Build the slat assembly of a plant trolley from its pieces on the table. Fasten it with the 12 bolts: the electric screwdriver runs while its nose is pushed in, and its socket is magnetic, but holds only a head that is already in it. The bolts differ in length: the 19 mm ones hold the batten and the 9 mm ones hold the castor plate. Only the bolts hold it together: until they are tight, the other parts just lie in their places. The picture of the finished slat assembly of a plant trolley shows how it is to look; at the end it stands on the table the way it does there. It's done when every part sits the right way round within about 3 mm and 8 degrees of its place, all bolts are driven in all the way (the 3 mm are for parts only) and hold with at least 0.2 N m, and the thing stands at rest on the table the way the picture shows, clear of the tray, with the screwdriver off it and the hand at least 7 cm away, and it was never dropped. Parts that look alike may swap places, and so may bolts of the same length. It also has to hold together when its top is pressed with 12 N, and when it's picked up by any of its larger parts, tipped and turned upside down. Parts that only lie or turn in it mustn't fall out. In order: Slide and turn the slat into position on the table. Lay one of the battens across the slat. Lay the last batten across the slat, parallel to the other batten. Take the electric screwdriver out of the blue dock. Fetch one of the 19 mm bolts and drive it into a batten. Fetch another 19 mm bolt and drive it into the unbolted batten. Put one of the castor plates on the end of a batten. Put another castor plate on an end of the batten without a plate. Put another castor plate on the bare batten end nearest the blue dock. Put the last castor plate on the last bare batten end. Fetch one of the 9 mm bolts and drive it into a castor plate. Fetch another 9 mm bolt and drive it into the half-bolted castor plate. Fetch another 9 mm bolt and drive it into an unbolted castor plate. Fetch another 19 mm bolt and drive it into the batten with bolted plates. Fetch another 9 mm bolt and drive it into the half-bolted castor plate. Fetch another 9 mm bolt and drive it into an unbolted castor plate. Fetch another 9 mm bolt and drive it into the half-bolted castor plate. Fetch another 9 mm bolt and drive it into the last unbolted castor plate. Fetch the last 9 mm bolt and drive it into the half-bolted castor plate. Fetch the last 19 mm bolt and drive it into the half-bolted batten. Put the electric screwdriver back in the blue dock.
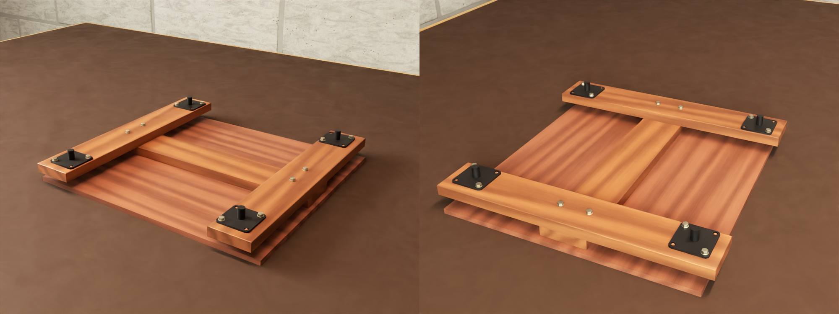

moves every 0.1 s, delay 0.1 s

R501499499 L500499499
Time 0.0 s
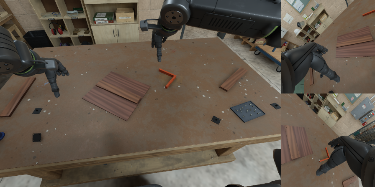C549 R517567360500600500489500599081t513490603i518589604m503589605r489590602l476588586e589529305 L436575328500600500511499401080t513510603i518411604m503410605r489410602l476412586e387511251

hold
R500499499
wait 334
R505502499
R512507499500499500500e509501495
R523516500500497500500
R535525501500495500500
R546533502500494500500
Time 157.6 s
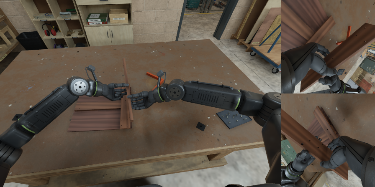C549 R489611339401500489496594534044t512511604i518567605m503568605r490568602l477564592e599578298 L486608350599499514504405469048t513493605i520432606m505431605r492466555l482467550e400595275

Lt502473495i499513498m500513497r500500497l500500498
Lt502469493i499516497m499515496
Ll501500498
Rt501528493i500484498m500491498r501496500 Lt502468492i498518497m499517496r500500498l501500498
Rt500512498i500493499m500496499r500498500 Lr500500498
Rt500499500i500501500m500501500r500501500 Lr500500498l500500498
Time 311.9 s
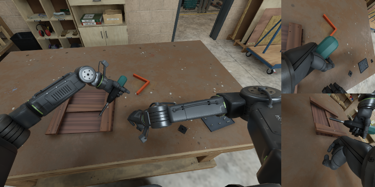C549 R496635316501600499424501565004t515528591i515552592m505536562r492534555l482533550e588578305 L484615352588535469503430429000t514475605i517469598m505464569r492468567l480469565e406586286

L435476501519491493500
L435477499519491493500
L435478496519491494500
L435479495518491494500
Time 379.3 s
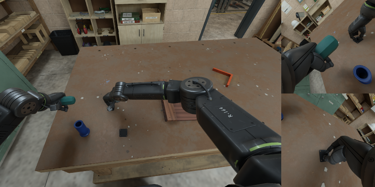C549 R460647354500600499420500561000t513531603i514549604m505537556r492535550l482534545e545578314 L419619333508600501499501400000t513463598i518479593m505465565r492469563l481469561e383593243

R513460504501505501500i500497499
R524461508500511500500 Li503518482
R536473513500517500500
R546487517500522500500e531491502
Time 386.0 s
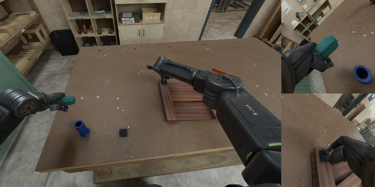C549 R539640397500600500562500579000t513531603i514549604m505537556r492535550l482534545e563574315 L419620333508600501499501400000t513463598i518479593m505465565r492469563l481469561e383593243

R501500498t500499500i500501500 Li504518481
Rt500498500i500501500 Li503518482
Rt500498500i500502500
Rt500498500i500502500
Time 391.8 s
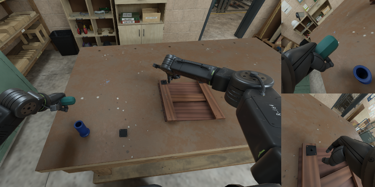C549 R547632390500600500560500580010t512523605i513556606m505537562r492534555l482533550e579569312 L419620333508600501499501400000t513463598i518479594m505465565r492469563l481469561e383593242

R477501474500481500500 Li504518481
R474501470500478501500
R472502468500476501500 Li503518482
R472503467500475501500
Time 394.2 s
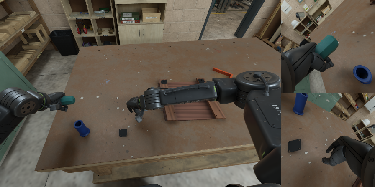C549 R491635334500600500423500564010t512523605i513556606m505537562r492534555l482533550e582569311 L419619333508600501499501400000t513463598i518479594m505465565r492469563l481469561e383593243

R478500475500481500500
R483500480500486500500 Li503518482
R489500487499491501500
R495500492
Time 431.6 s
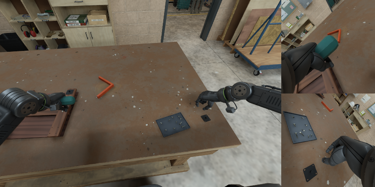C549 R580635343499600500423500564011t512523605i513556606m506536562r491533555l482533550e624561267 L419620333508600501499501400000t513461597i519480592m505465564r492468562l481469561e382593243

R536503496501506500500 Lt504486494i504517481
R523502497501504500500
Li504517482
hold
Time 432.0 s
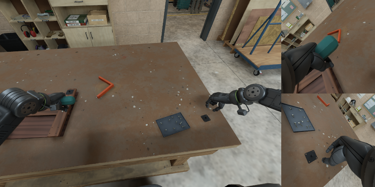C549 R591636342499600500428499569011t512523605i513556606m506536562r491533555l482533550e625559263 L419620333508600501499501400000t513461597i519481592m505465564r492468562l481469561e382593243

Li504517481
Lt504487495i505518480
hold
hold
hold
Li504517481
Lt504486494
Li504517482
hold
Li504517481
Lt504487495
hold
hold
hold
Lt504486494i504517482
hold
hold
Li504518480
Lt504487495
hold
hold
hold
Lt504486494i504517481
Li504517482
hold
hold
Lt504487495i504518480
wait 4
Li504517481
Lt504486494i504517482
hold
R503500500
R506500500499500499500 Li505518480
R506500500
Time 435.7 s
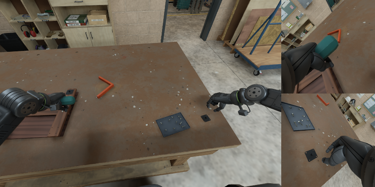C549 R592636342499600501428499569011t512523605i513556606m506536562r491533555l482533550e626559262 L419620333508600501499501400000t513461597i518480593m505465564r492468562l481469561e382593243

Lt504487495
R502499499
Li504517481
hold
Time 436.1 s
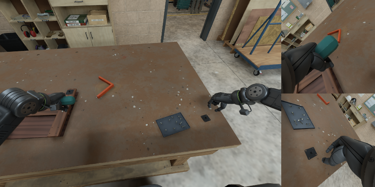C549 R594636342500600499428500569011t512523605i513556606m506536562r491533555l482533550e626559262 L419620333508600501499501400000t513461597i519481592m505465564r492468562l481469561e382593243

Li504517482
hold
hold
Li505518480
hold
Li504518480
hold
Li504517481
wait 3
Lt505486494
Li504517482
R497502496
R493507492500498501500
R488512486500496501500 Li504518480
R484516482500494501500
R484518482501494500500
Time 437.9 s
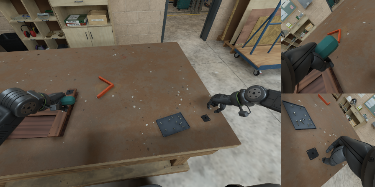C549 R592638340500600499427500568011t512523605i513556606m506536562r491533555l482533550e626560262 L419620333508600501499501400000t514461597i518480592m505465564r492468562l481469561e382593243

R488517486501495500500
R493516491 Li504517481
R497515495 Li504517482
R498512498
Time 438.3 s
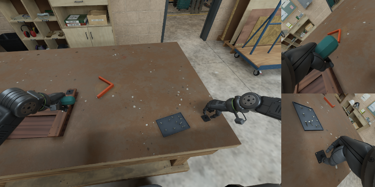C549 R588644336500600500423500564011t512523605i513556606m506536562r491533555l482533550e626561262 L419620333508600501499501400000t514461597i519481592m505465564r492468562l481469561e382593243

hold
Lt504487495i504518480
hold
hold
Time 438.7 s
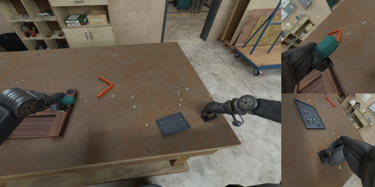C549 R587647335500600500423500564011t512523605i513556606m506536562r491533555l482533550e625562263 L419620333508600501499501400000t513461597i518481592m505465564r492468562l481469561e382593243

Lt504486494
Li504517481
hold
Li504517482
hold
R501500499
R501501499 Li505518480
hold
R501501499
hold
R500501499 Li504517481
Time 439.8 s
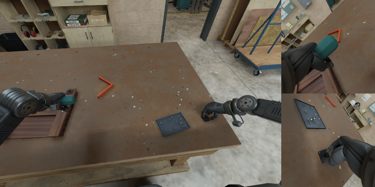C549 R588647335500600500423500564010t512523605i513556606m506536562r491533555l482533550e625562263 L419620333508600501499501400000t513461597i519481592m505465564r492468562l481469561e382593243

Rt501502500i500498500
R500500499t501506499i501494499m500500499 Li504517482
Rt501508498i501493498m500500497r500500498l500500498
Ri501493498
Rt500505499m500500497r500500497 Li504518480
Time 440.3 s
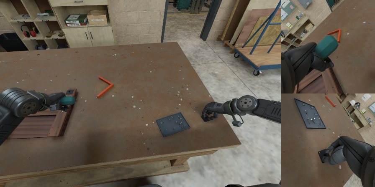C549 R588648335500600500423500564002t513529604i514550604m506537561r491533554l482533549e625562263 L419620333508600501499501400000t513461597i518480593m505465564r492468562l481469561e382593243

Rm500500497l501500498
Rr500500498
Rm500500498r500501498l500501498
R500500499i500498500m500500498
Li504517481
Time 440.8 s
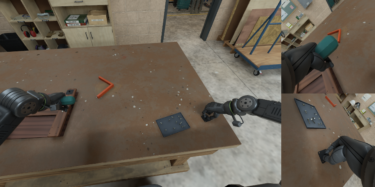C549 R588648335500600500423500564000t513531604i514549604m506537557r491534551l482534546e625562263 L419620333508600501499501400000t513461597i519481592m505465564r492468562l481469561e382593243

Rt500502499r500501499l500500499 Li504517482
R500501499t500503499i500497499
Li504517481
R500500499 Lt505487495i505518479
hold
Li504517481
Li504516482
Lt504486494
hold
hold
Li504516483
hold
hold
Li504517481
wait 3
Li504517482
hold
hold
Li504518480
R501496499
R501488499
R501477500
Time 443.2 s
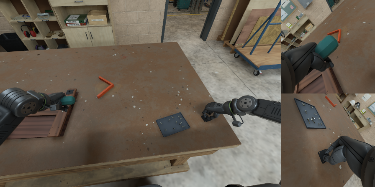C549 R588648335500600500423500564000t513531603i513548604m506537556r491535550l482534545e625562263 L419620333508600501499501400000t513461597i518480592m505465564r492468562l481469561e382593243

R500464500 Li504517481
R499459500
R500462499 Li504517482
R500471499
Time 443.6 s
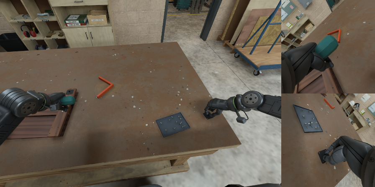C549 R588639336500600500423500564000t513531603i513548604m506537556r491535550l482534545e626559260 L419620333508600501499501400000t513461597i519481592m505465564r492468562l481469561e382593243

hold
R500491499 Li505518480
Lt505487495
R500498499 Li504518480
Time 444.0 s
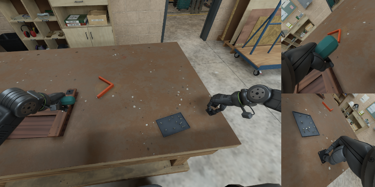C549 R588632336500600500423500564000t513531603i513548604m506537556r491535550l482534545e627557258 L419620333508600501499501400000t513461597i519480592m505465564r492468562l481469561e382593243

hold
Li504517481
hold
B500506500
B500517500
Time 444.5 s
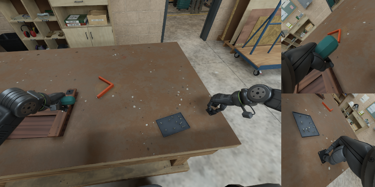C549 R588631336500600500423500564000t513531603i513548604m506537556r491535550l482534545e627557258 L419620333508600501499501400000t514461597i519481592m505465564r492468562l481469561e382593243

Lt505486494i504517482 B501530499
B501541499
B501551499
Li504518480 B501559499
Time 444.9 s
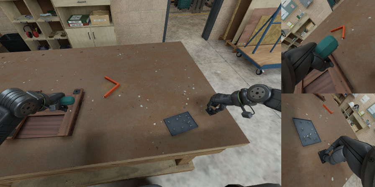C549 R587632336499600500423500564000t513531603i513548604m506537556r491535550l482534545e629557258 L418620333508600501499501400000t514461597i518480593m505465564r492468562l481469561e384593243

Rt501503500 B501564499
B501565499
B501564499
Li504517481 B501561499
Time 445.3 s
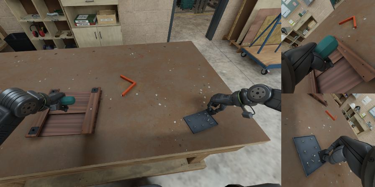C549 R588631336500600500423500564000t513531604i513548604m506537556r491535550l482534545e631557258 L419620333508600501499501400000t514461597i519481592m505465564r492468562l481469561e386593243

Rt500504499 Li504517482 B501555499
B501546499
B500536499
Ri500496499 Lt504487495i504518480 B500524499
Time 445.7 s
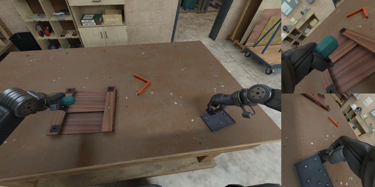C549 R588631336500600500423500564000t513531604i513549604m506537556r491535550l482534545e630557258 L420620333509600501499501400000t514461597i518480593m505465564r492468562l481469561e386593243

B500511500
hold
hold
Ri501496499 Li504517481
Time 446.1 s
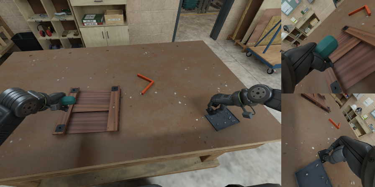C549 R588632336500600500423500564000t513531604i513548604m506537556r491535550l482534545e627557258 L419619333508600501499501400000t513461597i519481592m505465564r492468562l481469561e383593243

Lt505486494
Li504517482
hold
hold
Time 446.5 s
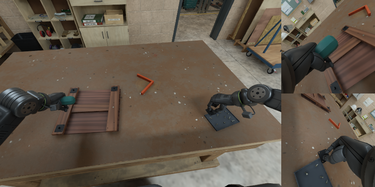C549 R588631336500600500423500564000t513531604i514548605m506537556r491535550l482534545e627557258 L419620333508600501499501400000t513461597i518480592m505465564r492468562l481469561e383593243

Rt500504499 Li504518480
hold
hold
hold
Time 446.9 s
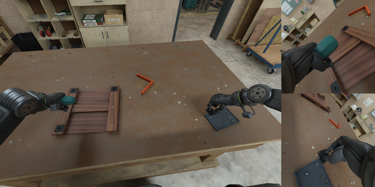C549 R588631336500600500423500564000t513531604i514548605m506537556r491535550l482534545e627557258 L419620333508600501499501400000t514461597i519481592m505465564r492468562l481469561e382593243

Li504517481
hold
Li504517482
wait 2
Li504518480
hold
R493499499500498500500
R484500499500495500500
R469500498500491500500 Li504517481
R455501497500486500500
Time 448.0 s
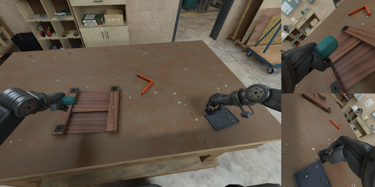C549 R585632336500600500421500561000t513531604i514548605m506537556r491535550l482534545e627557258 L419620333508600501499501400000t514461597i519481592m505465564r492468562l481469561e382593243

R442501496500483500500 Li504517482
R435500496500481500500
R431500495500480500500t501504499
R429499495501479500500 Li504518480
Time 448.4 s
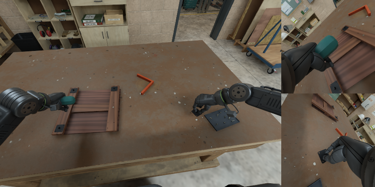C549 R568632335500600500411500546000t513531604i514548605m506537556r491535550l482534545e625561265 L419620333508600501499501400000t514461597i518480593m505465564r492468562l481469561e382593243

R428500496500479501500e477515543
R428499498500478501500
R427500498500479501500
R427500498501479500500 Li504517481
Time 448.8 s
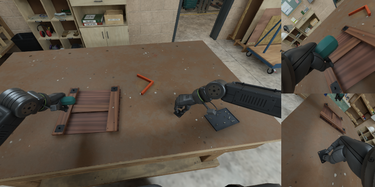C549 R545633335500600500403500525000t513531604i514548605m506537556r491535550l482534545e618566278 L419620333508600501499501400000t514461597i519481592m505465564r492468562l481469561e382593243

R427501496501479500500e458515548
R428501496501479500500
R428501495500479501500
R429500496500479501500 Li504517482
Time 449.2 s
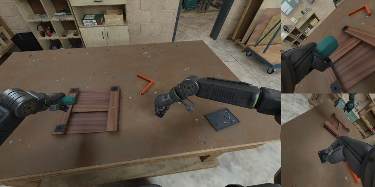C549 R522633334500600500400500502000t513531604i514548605m506537556r491535550l482534545e607570293 L419620333508600501499501400000t514461597i519481592m505465564r492468562l481469561e383593243

R428500496500479501500
R428501496501479500500e436510535
R429501495501479500500 Lt504487495i504518480
R430500494501479500500
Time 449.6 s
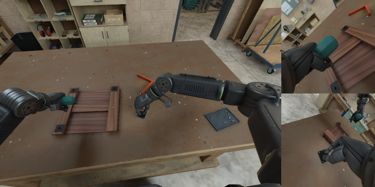C549 R500633334500600499402500479000t513531604i514548605m506537556r491535550l482534545e589575306 L419619333508600501499501400000t514461597i518480592m505465564r492468562l481469561e383593243

R430500495501479501500
R429500495500479501500e422506515
R431500496500480501500 Li504517481
R434500496501481501500
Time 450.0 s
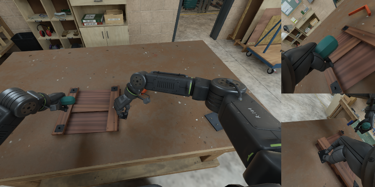C549 R478634333500600499410500457000t513531604i514548605m506537556r491535550l482534545e566577313 L419620333508600501499501400000t513461597i519481592m505465564r492468562l481469561e383593243

R445499497501484501500i500496499 Lt505486494i504517482
R459499497501488501500
R475499498t500505498
R488499499501496500500 Li505518480
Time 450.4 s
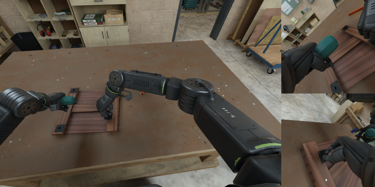C549 R461634332500600499419499442000t513531604i513548605m506537556r491535550l482534545e544578314 L420620333508600501499501400000t513461597i518480593m505465564r492468562l481469561e383593243

R496499499i501495499
Rt500504499
Li504517481
hold
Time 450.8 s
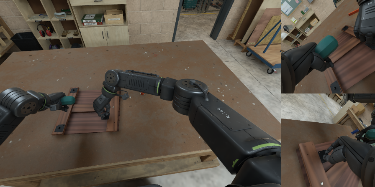C549 R458634332500600499420500440000t513532604i514548605m506537556r491535550l482534545e539578313 L419619333508600501499501400000t514461597i519481592m505465564r492468562l481469561e383593243

hold
Rt500505498
hold
hold
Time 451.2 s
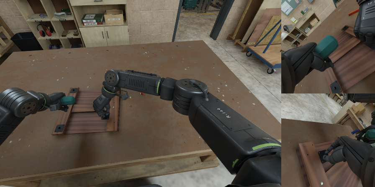C549 R458634332500600500420500440000t513532604i514548605m506537556r491535550l482534545e539578313 L419619333508600501499501400000t514461597i519481591m505465564r492468562l481469561e383593243

Ri501495498 Li504516483
Rt501505499
hold
Li504517481
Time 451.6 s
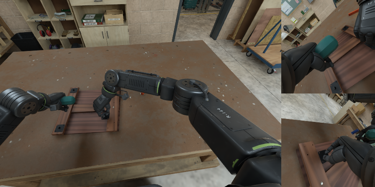C549 R458634332500600500420500440000t513531604i514548605m506537556r491535550l482534545e539578313 L419619333508600501499501400000t514461597i519480592m505465564r492468562l481469561e383593243

hold
hold
hold
R505500494500499500500 Li504517482
R510501488500497500500
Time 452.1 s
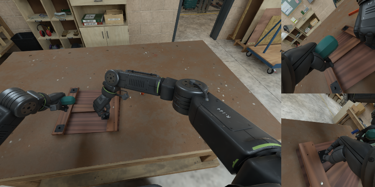C549 R458634332500600500420500440000t513532604i514548605m506537556r491535550l482534545e539578313 L419619333508600501499501400000t514461597i519481591m505465564r492468562l481469561e383593243

R516502480500495501500
R521503475500494501500e525502502 Li504518480
R520504475500494501500
R515506481
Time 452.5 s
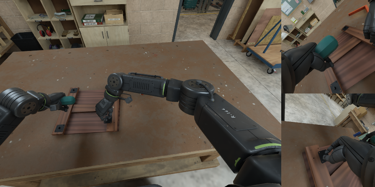C549 R463635327499600500423500436000t513532604i514548605m506537556r491535550l482534545e545579314 L419620333509600501499501400000t514461597i519480592m505465564r492468562l481469561e383593243

R510508488500497500500 Li504517481
R506510495
R503508497
hold
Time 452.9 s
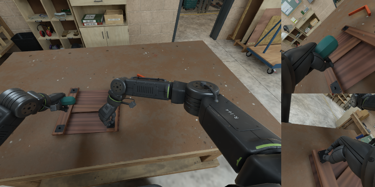C549 R466638323499600500425500434000t513532604i514548605m506537556r491535550l482534545e549580314 L419620333509600501499501400000t514461597i519481592m505465564r492468562l481469561e383593243

hold
Li504516482
Li504516483
hold
hold
Li504517481
hold
hold
Li504517482
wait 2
R501499500 Li504518480
hold
R501500500
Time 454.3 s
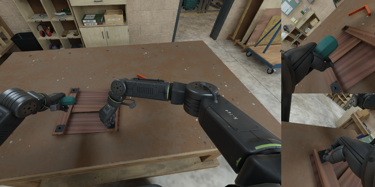C549 R466639323499600500425500434000t513532604i514548605m506537556r491535550l482534545e549581313 L419620333508600501499501400000t514461597i519480592m505465564r492468562l481469561e383593243

Li504517481
R501501499t500504499i500496499
Rt500501500i500499500
Rt500499500i500501500
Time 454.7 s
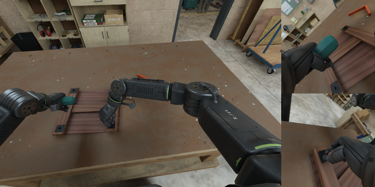C549 R466640323499600500425500434000t513532604i514548605m506537556r491535550l482534545e549581313 L419620333508600501499501400000t514461597i519481592m505465564r492468562l481469561e383593243

Rt500498500i500501500 Li504517482
Rt500498500i500502500
Rt500497500i500503500
Rt500495500i500505500m500500501r500500501l500500501 Li504518480
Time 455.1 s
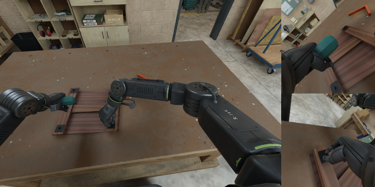C549 R466640323499600500425500434002t513529604i514550605m506537556r491535550l482534545e549581313 L419620333508600501499501400000t513461597i518480593m505465564r492468562l481469561e383593243

Rt500495500i499504500m500500504r500500502l500499502
Ri499503500m500500505l501498503 Li504517481
Ri499502500m499500505
Rt500498500m499500502r500500502l501499502
